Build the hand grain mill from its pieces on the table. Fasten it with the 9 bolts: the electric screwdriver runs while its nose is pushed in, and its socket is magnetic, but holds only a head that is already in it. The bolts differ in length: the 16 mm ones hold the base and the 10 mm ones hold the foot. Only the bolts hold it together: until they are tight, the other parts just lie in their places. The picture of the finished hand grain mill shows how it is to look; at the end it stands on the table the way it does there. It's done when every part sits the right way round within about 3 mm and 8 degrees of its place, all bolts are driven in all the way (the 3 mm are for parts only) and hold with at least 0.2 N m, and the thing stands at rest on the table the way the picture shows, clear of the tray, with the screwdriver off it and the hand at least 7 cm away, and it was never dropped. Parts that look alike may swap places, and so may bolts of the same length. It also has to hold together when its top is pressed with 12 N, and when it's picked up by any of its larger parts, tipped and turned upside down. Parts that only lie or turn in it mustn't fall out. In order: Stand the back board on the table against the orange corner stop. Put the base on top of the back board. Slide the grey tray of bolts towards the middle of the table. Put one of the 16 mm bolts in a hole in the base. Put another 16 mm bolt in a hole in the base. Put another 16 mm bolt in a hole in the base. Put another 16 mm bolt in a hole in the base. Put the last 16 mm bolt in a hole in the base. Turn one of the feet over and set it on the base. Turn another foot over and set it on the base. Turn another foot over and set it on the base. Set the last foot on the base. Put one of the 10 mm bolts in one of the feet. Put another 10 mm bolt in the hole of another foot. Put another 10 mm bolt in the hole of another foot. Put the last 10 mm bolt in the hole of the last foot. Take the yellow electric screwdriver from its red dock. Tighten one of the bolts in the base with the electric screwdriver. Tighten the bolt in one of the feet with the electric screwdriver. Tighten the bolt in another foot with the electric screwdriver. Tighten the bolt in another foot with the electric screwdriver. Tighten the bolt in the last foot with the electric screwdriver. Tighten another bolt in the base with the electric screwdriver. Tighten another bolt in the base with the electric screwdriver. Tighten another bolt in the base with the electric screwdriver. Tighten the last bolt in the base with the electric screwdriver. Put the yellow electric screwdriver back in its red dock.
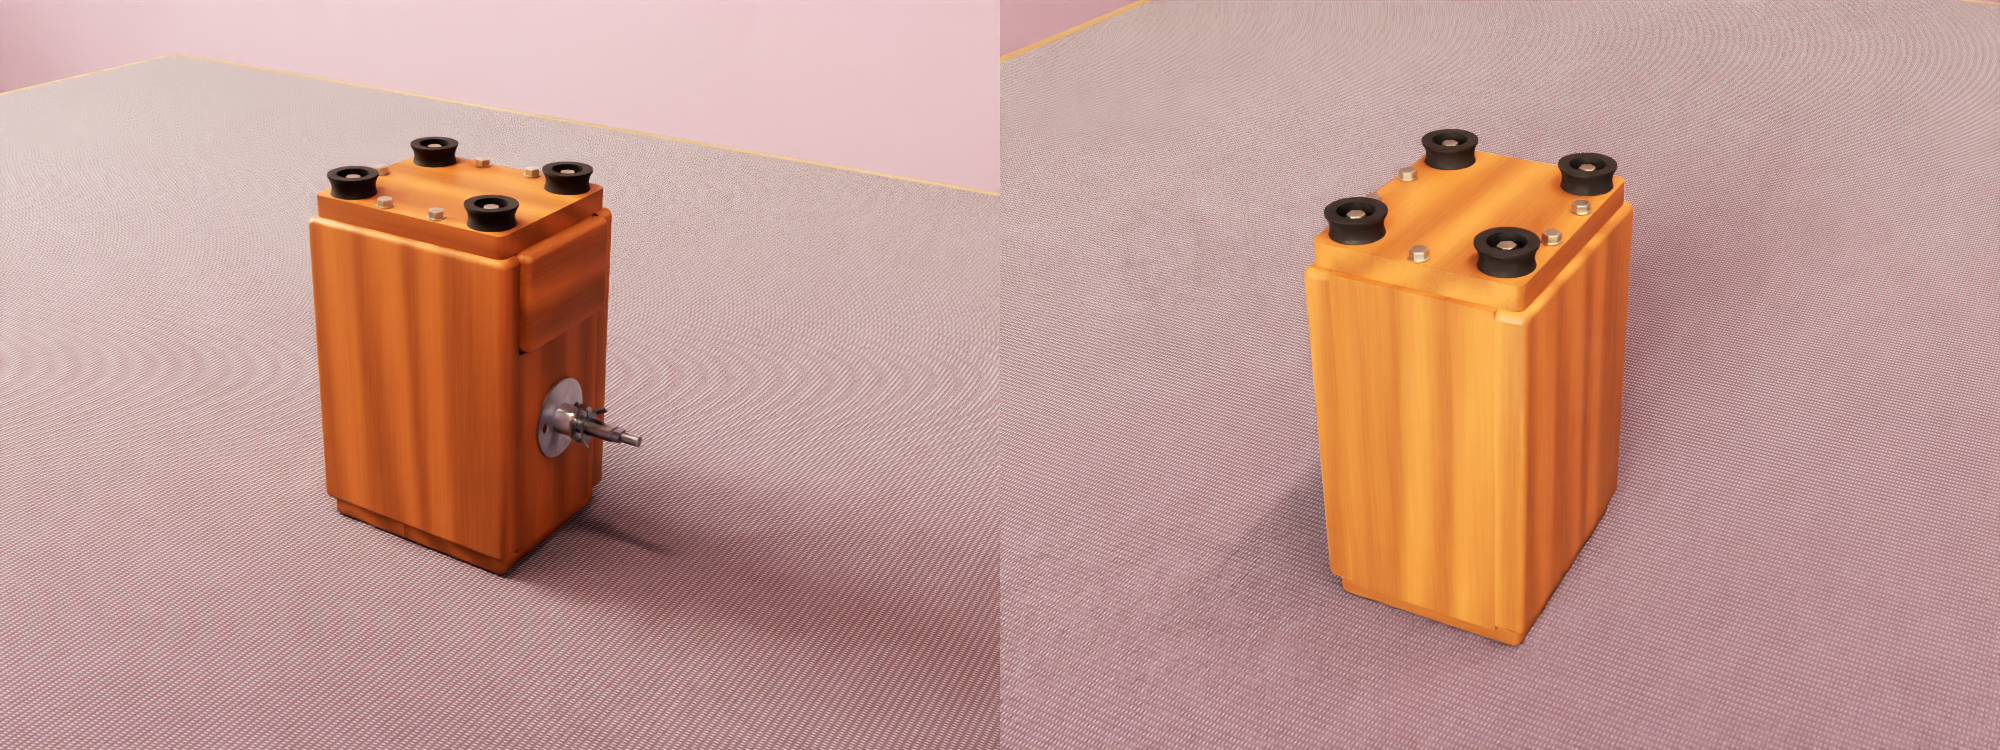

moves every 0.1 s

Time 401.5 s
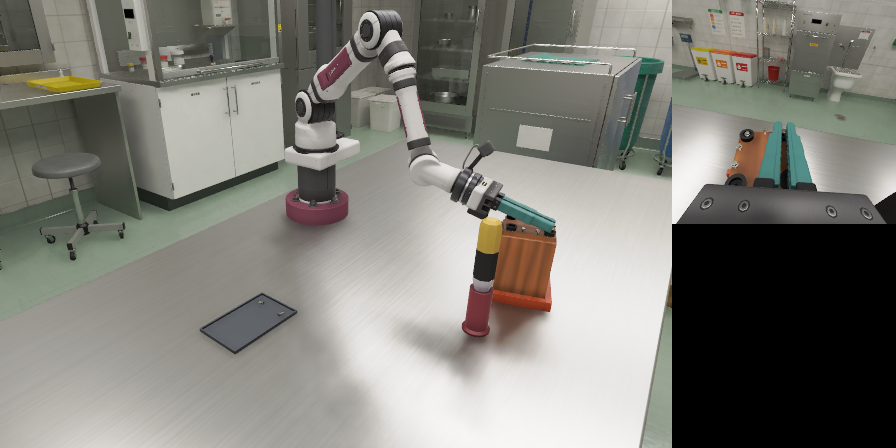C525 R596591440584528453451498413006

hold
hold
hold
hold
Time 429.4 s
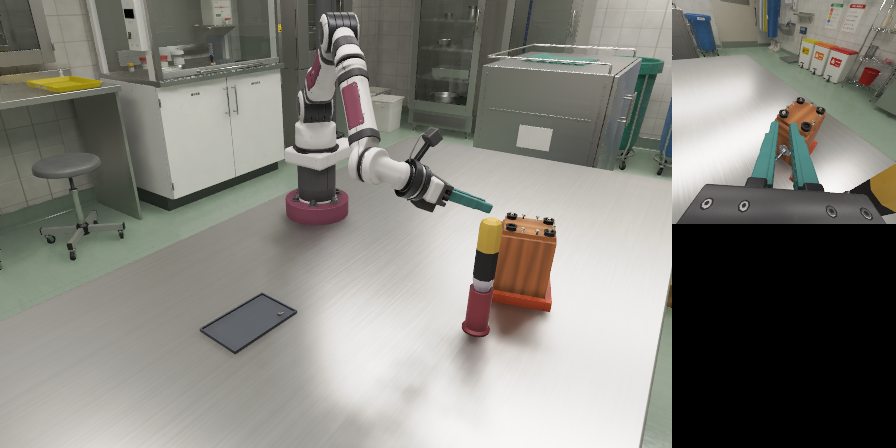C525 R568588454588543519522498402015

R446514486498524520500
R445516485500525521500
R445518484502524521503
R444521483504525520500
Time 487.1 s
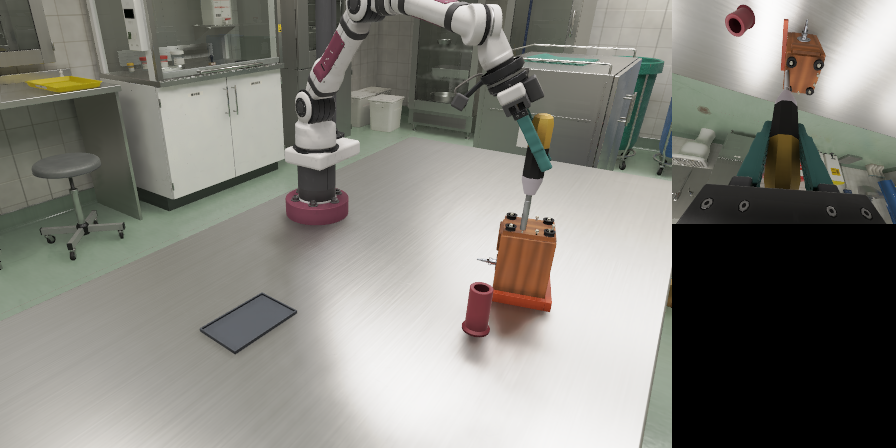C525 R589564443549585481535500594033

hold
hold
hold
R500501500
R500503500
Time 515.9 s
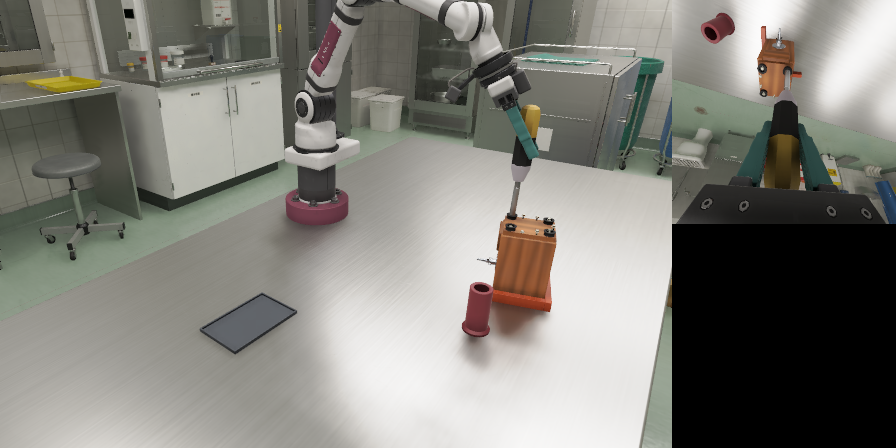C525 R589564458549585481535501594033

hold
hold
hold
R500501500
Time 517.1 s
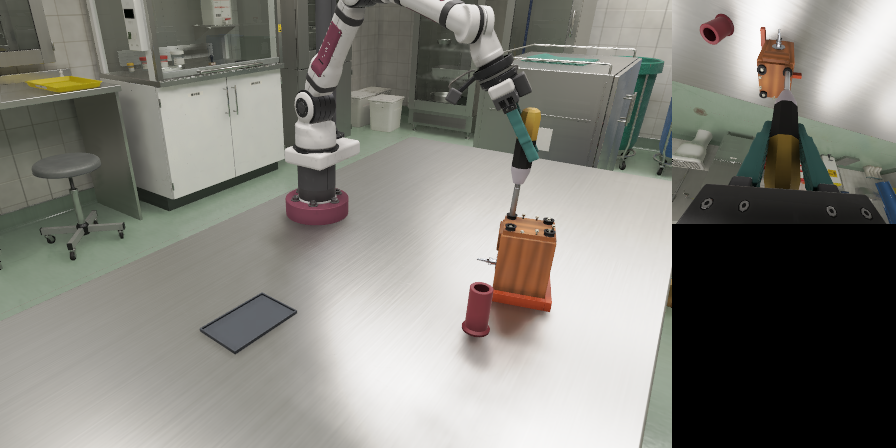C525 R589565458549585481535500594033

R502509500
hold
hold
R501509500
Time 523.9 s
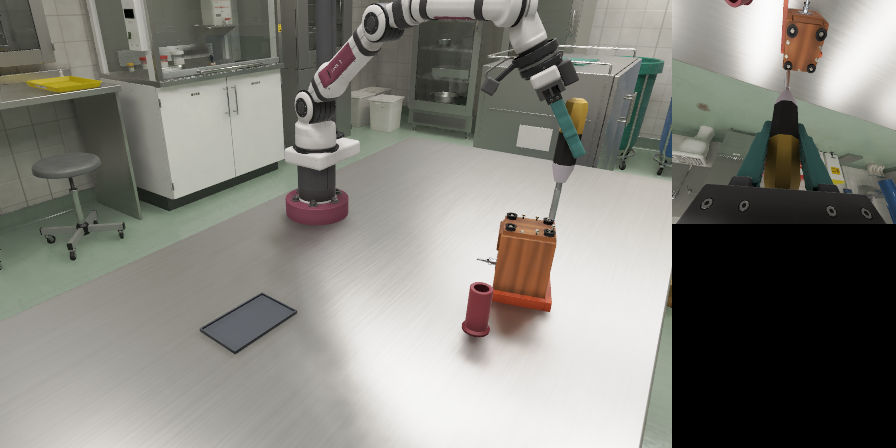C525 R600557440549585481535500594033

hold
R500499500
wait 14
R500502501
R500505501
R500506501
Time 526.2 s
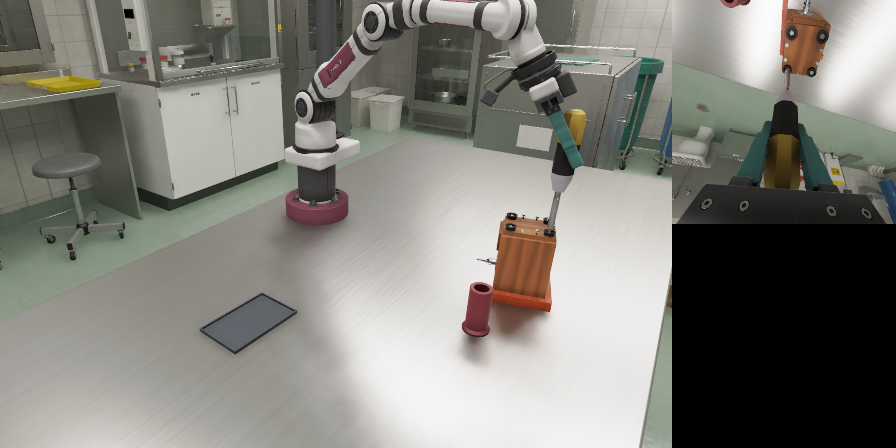C525 R600562440549585481535501594033

R500503501
R499502501
R499501500
R500501499
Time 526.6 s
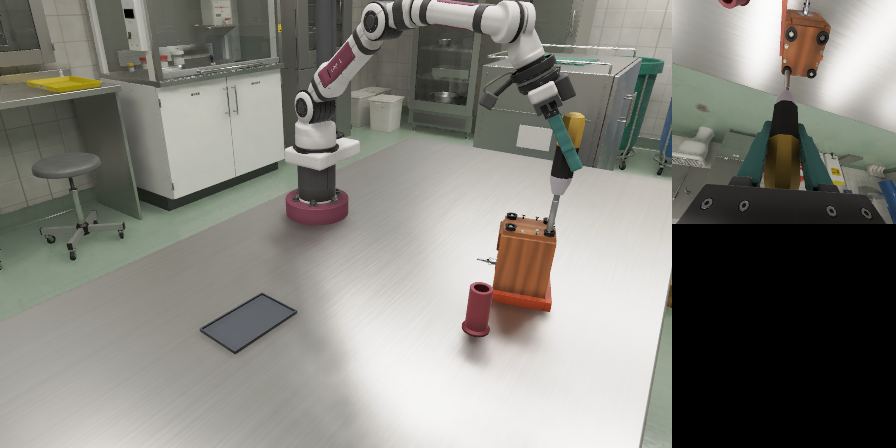C525 R600563440549585481535500594033

R500500499
hold
R500499499
hold
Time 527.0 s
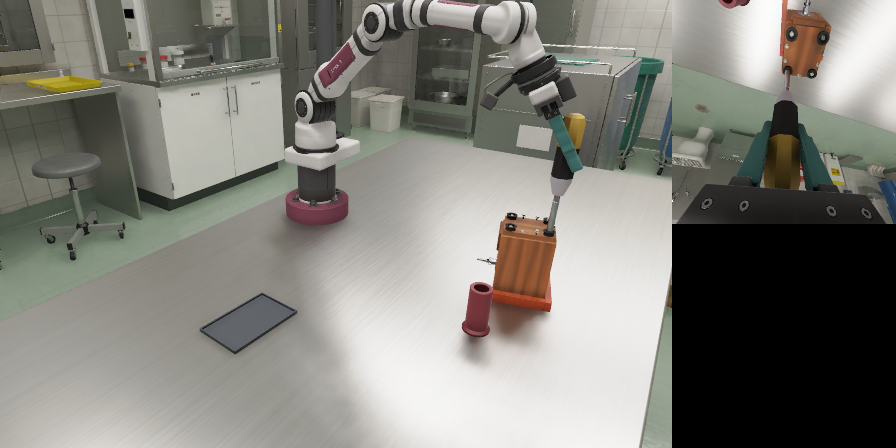C525 R600564440549585481535500594033

R500499499
hold
R499499501
hold
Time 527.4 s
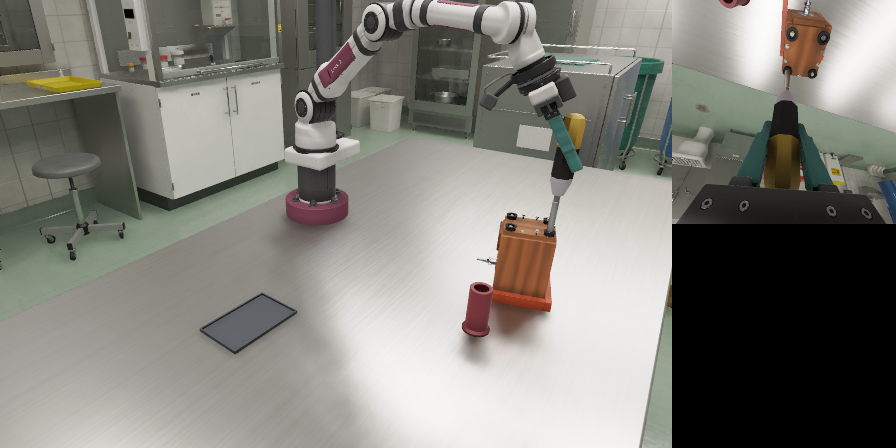C525 R600564440549585481535500594033

R500500501
R500500500
R500500500
R500502500
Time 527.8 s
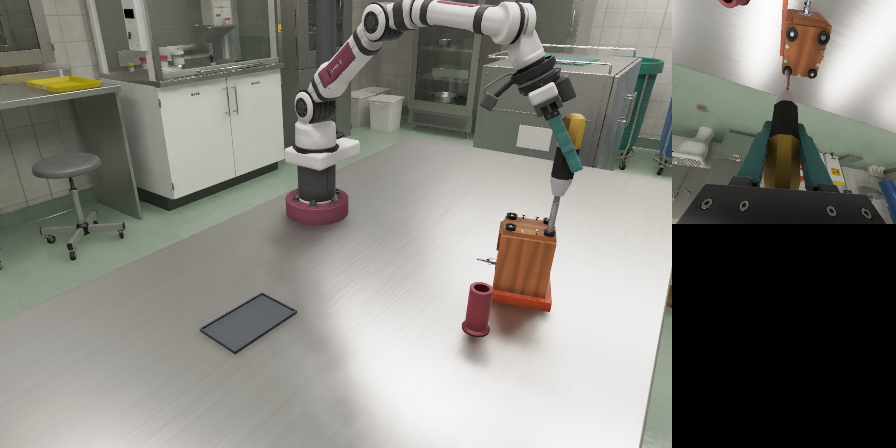C525 R600564440549585481535501594033

R500504500
R500505500
hold
R501504500
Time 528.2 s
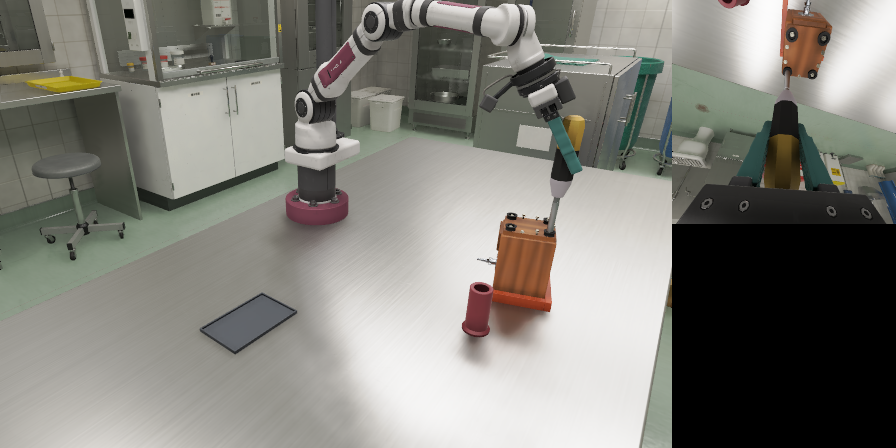C525 R600564440549585481535501594033

hold
R500504500
hold
R500501500
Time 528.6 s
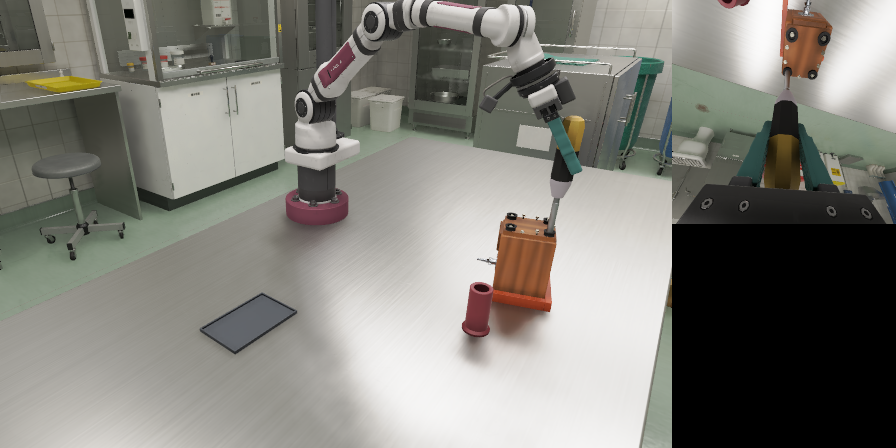C525 R600565440549585481535501594033

R500499500
R500499500
R500499500
R500499500
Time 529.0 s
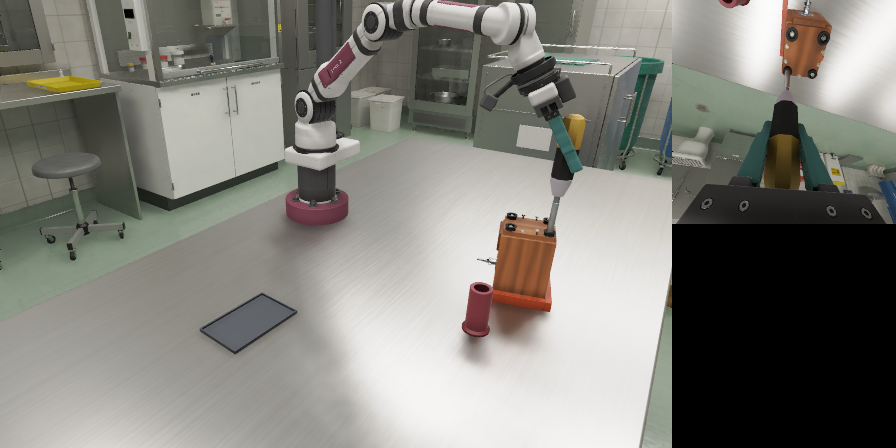C525 R600564440549585481535501594033

hold
hold
hold
hold
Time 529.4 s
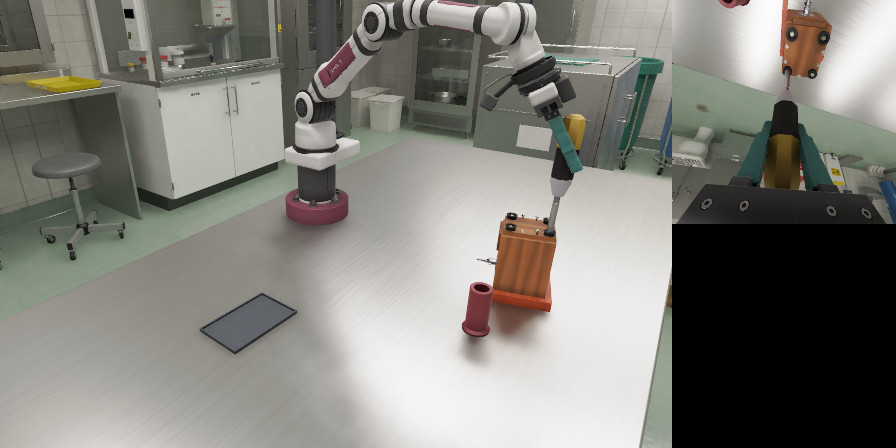C525 R600564440549585481535501594033

hold
hold
hold
hold
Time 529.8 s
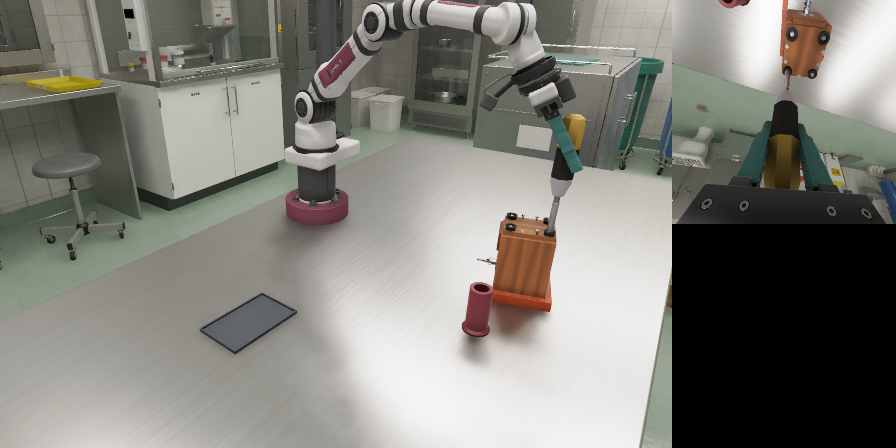C525 R600564440549585481535501594033

hold
hold
hold
hold
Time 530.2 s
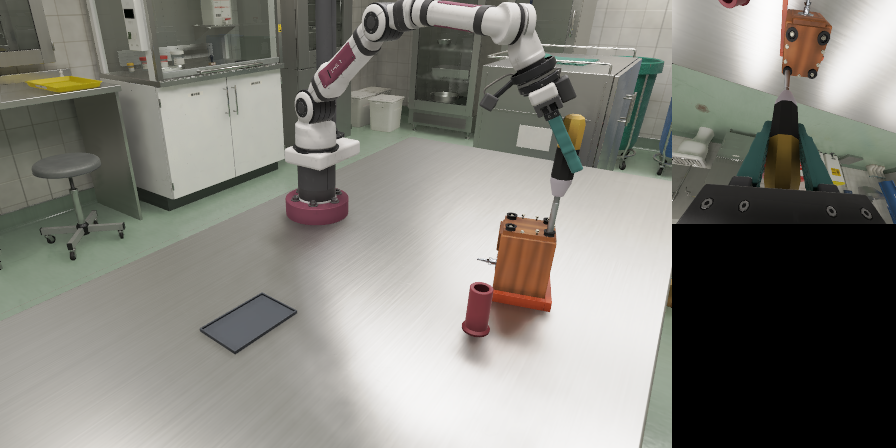C525 R600564440549585481535501594033

hold
hold
hold
hold
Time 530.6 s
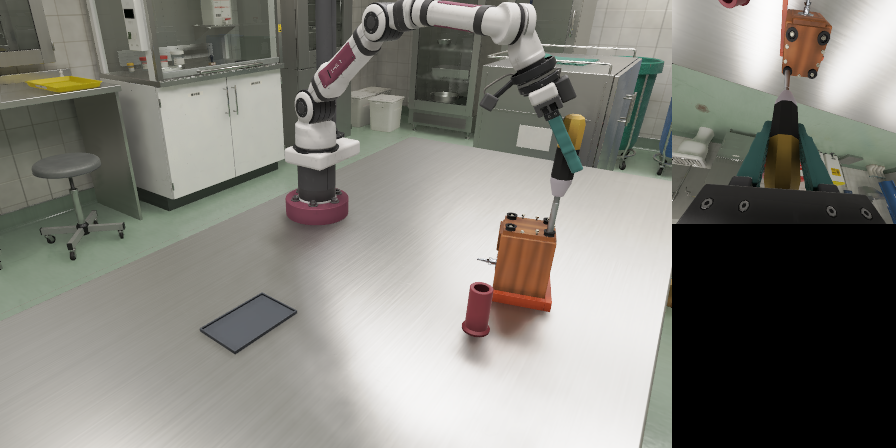C525 R600564440549585481535501594033

hold
hold
R500501500
R500503500
R501505499
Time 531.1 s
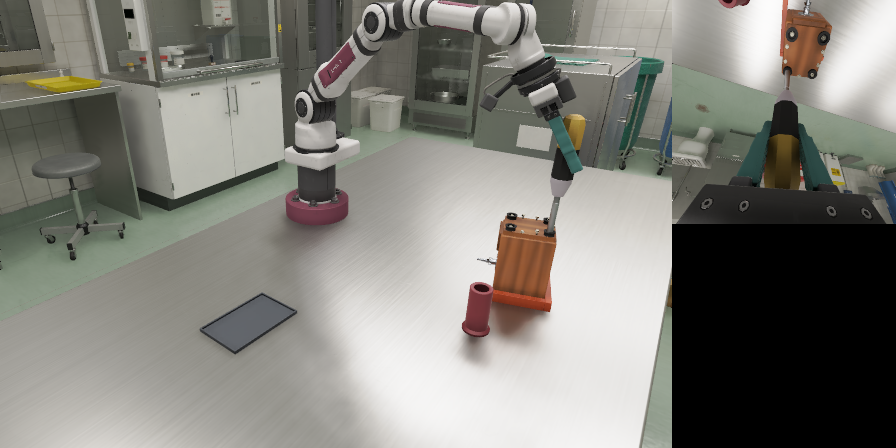C525 R600564440549585481535501594033

R501507499
R501508499
R501508499
R501508499
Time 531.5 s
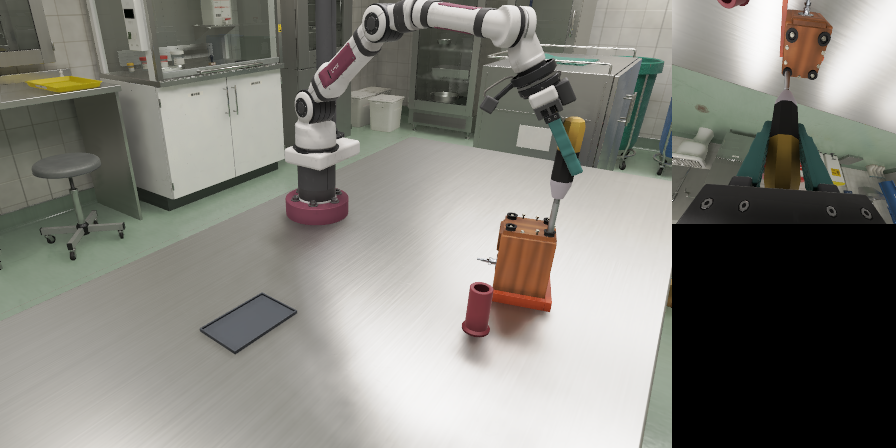C525 R600565440549585481535500594033

hold
hold
hold
R501508499499500500500
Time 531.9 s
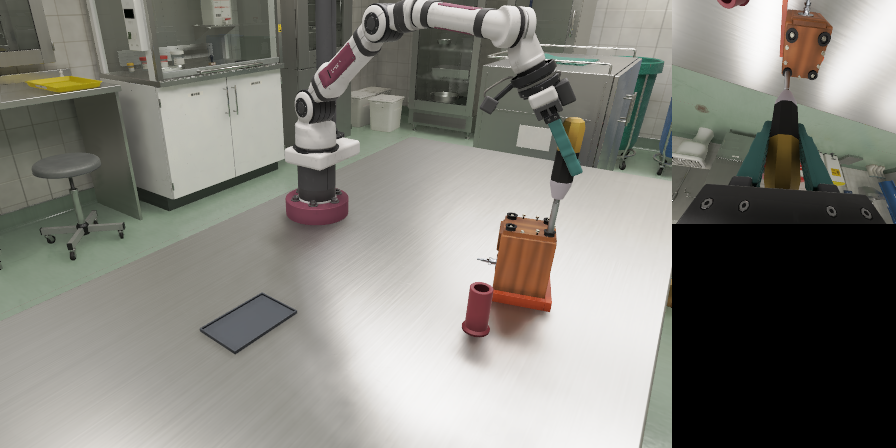C525 R600565440549585481535500594033

hold
R501508498
hold
R501509498
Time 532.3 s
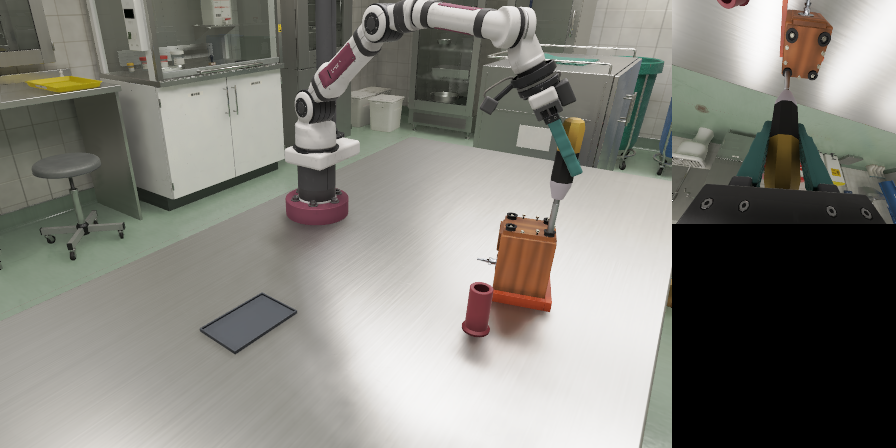C525 R600565440549585481535500594033

hold
hold
R502508499
R502509499
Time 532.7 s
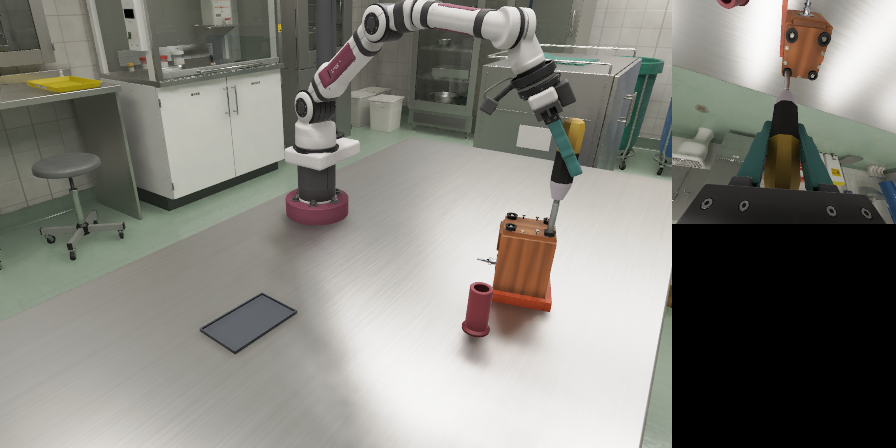C525 R600565440549585481535500594033

hold
R502509498499500500500
hold
hold
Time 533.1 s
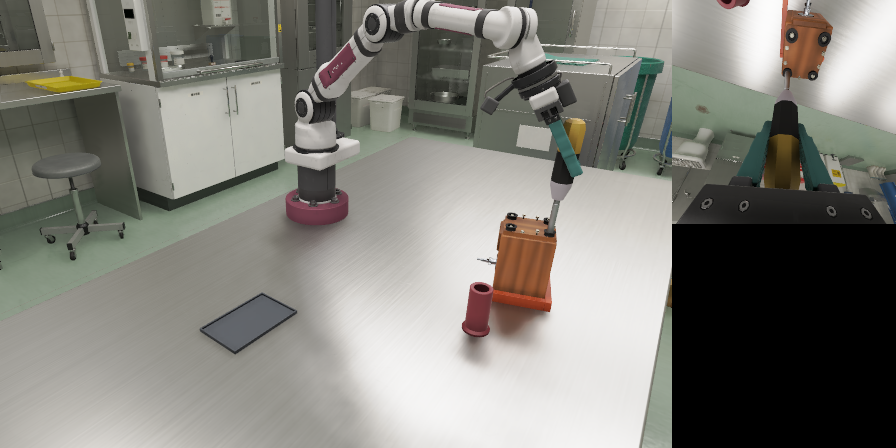C525 R600566440548586481535501594033

R501508498
hold
hold
hold
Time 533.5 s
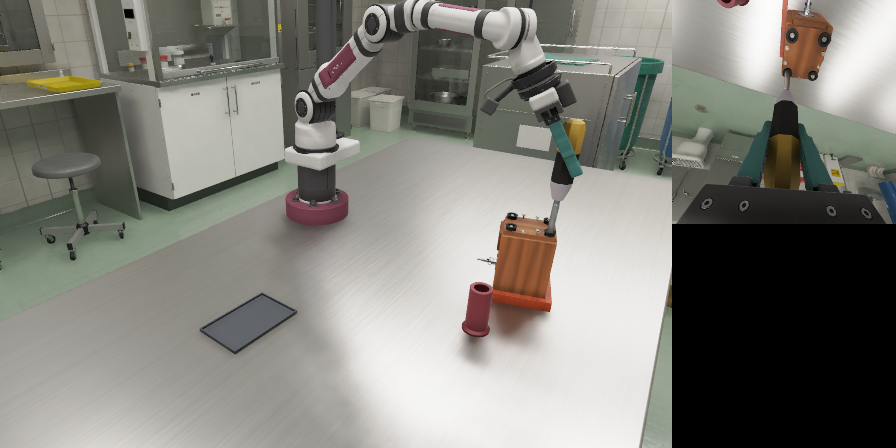C525 R600566440549585482534500594033

hold
hold
hold
hold
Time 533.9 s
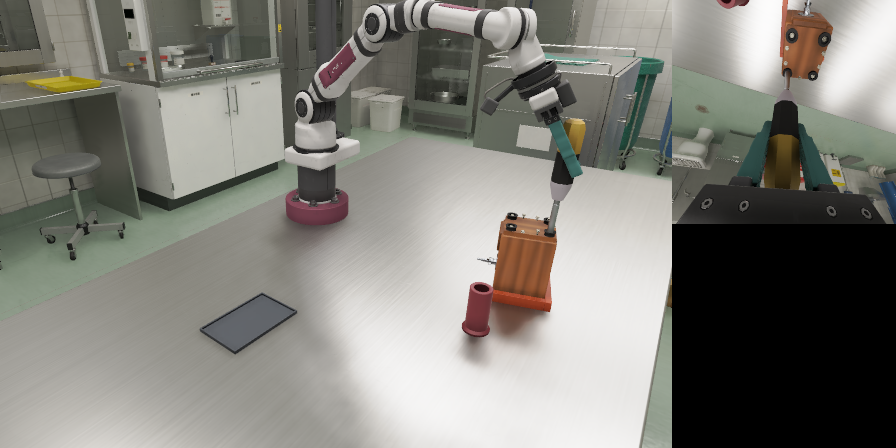C525 R600566440549585481535500594033

hold
hold
hold
hold
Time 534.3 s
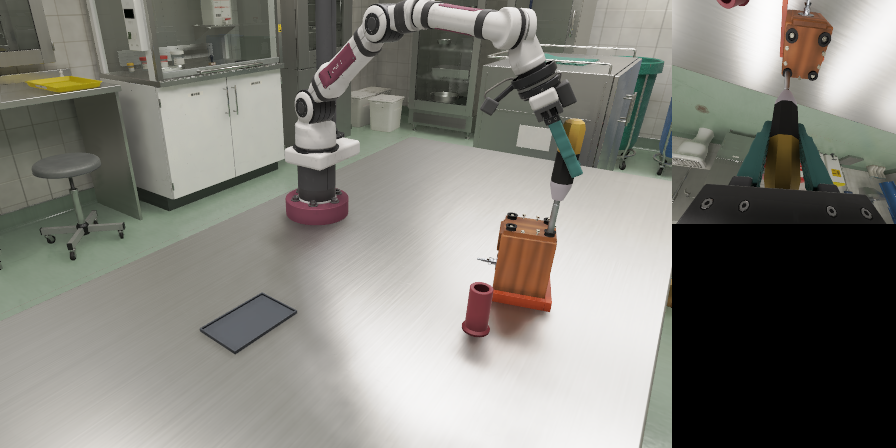C525 R600566440549585481535501594033

hold
hold
hold
hold
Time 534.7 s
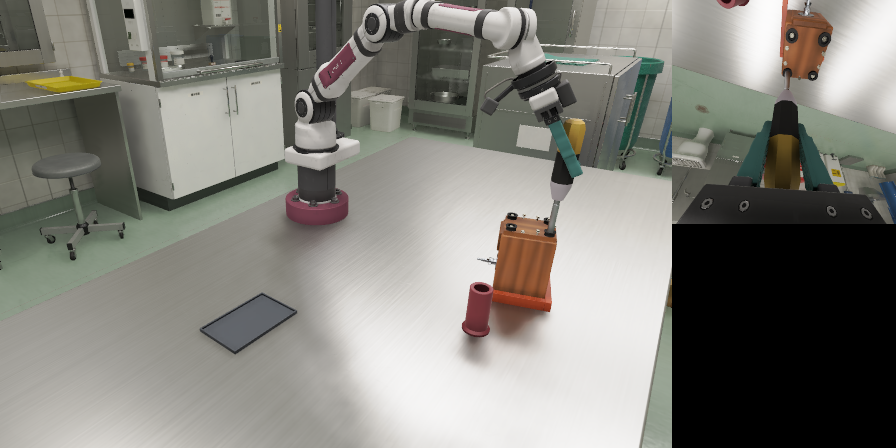C525 R600566440549585481535501594033

hold
hold
hold
hold
hold
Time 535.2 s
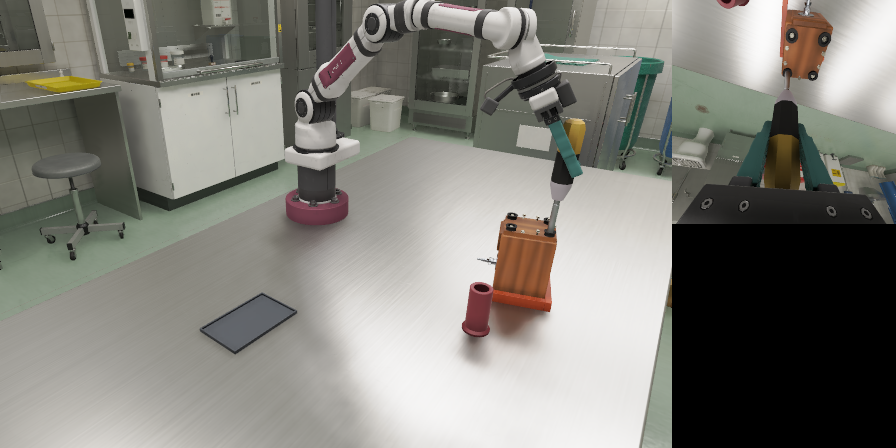C525 R600566440549585481535501594033

hold
hold
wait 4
R502508498
R502508499
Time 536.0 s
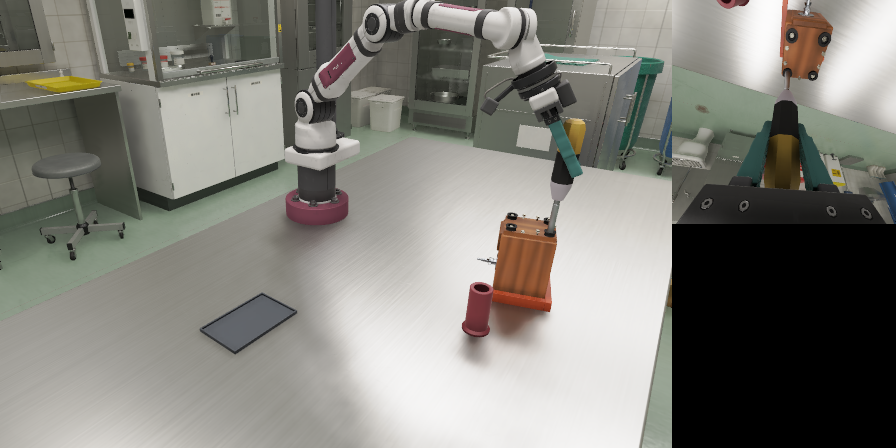C525 R600566440548585481535501594033

hold
R501507499500500499500
hold
R501505499
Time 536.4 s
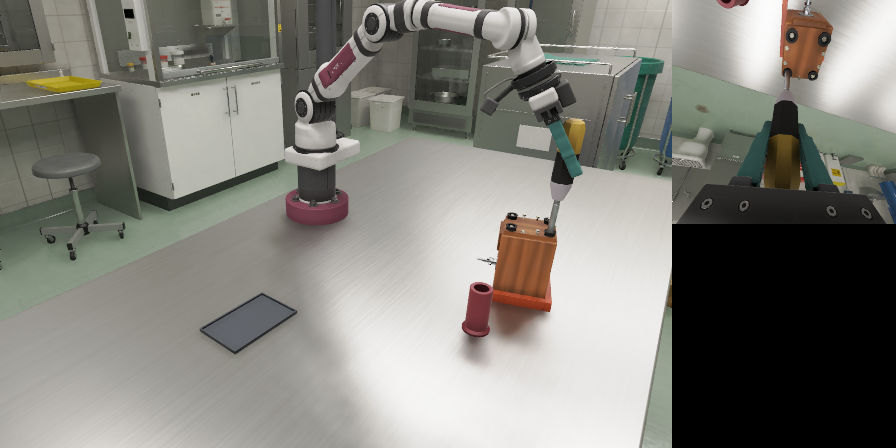C525 R600566440549585481535500594033

R500503500
R500500500
R500498500
R500498500
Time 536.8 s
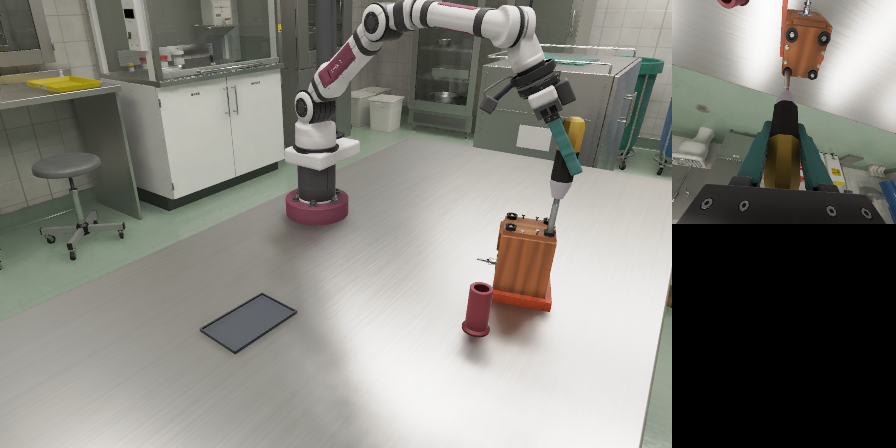C525 R600565440549585481535500594033

R500498500
R500497500
R501496500
R501494500
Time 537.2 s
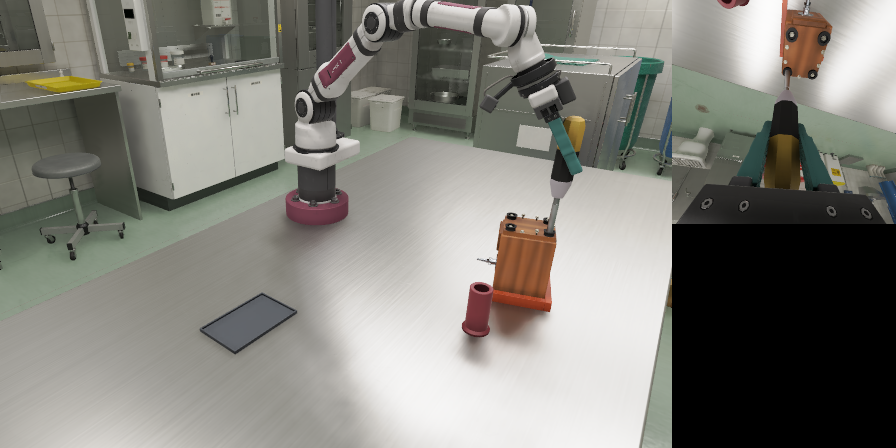C525 R600565440549585481535500594033

R500492500
R499491500
R499492500
R500492501
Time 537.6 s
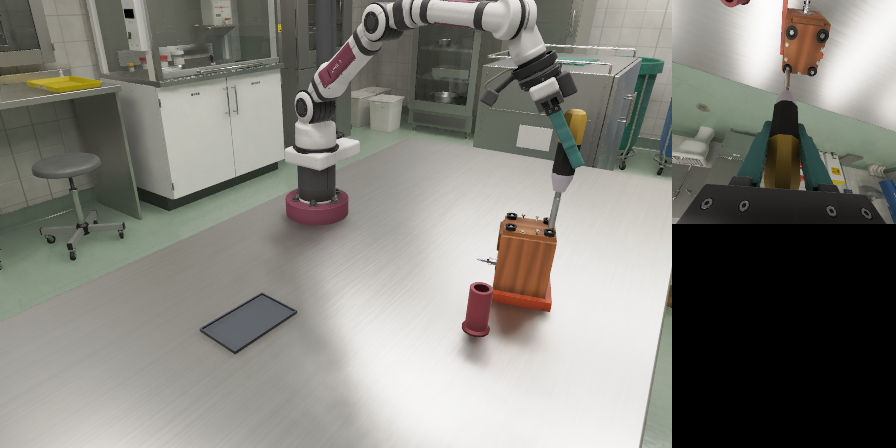C525 R600562440549585481535500594033

R502491502
R504492509
R507493518
R509494523
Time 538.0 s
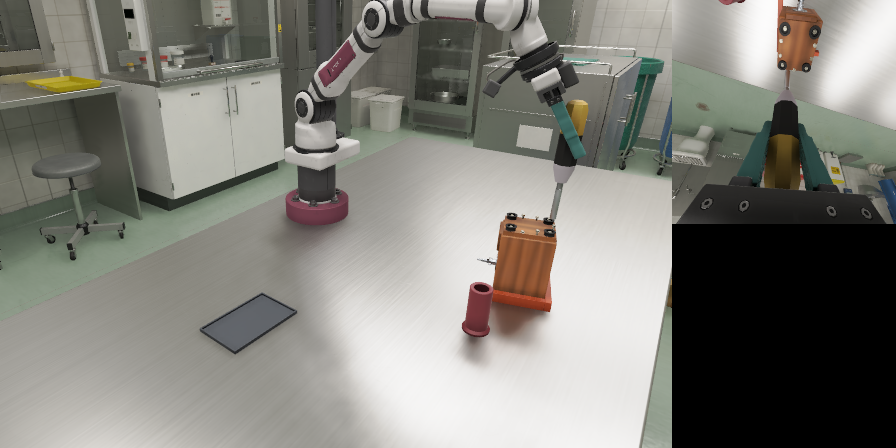C525 R602558444549585481535501594033

R509495524
R507497519
R503498511
R501498505
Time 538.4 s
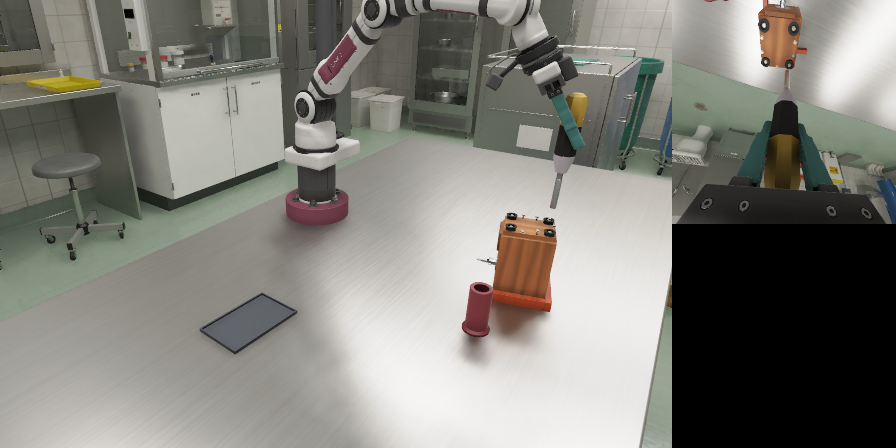C525 R605557452549585481535501594033

hold
hold
hold
hold
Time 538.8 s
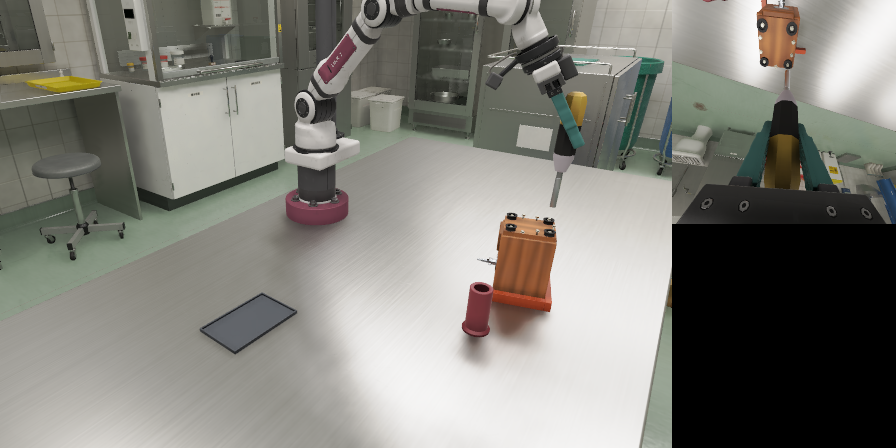C525 R605557452549585481535500594033

hold
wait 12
R500501501
R499504501
R499506500
